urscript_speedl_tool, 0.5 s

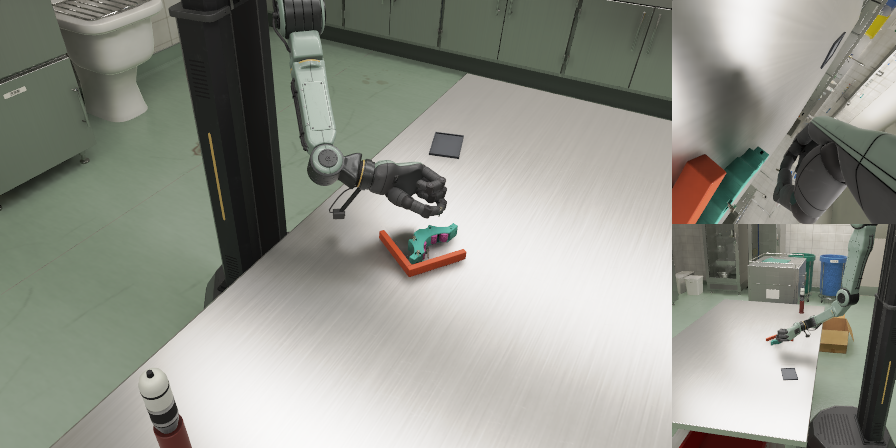R 212 716 929, 74 18 -65, 63 15 76, 0, tips 23 49 128, 25 64 130, 8 52 87, -13 49 77. Base. Camera 1542, -1 63 78, 100 1 0

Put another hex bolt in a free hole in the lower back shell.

speedl(in_tool([0.028, -0.033, -0.007, 0.12, 0.22, 0.36]), a=5)
rq_move(255)
set_thumb([0.000, 0.000, 0.000])
set_index([0.000, 0.000, 0.000])
set_middle([0.000, 0.000, 0.000])
set_ring([0.000, 0.000, 0.000])
set_base([0.000, 0.000, 0.000])
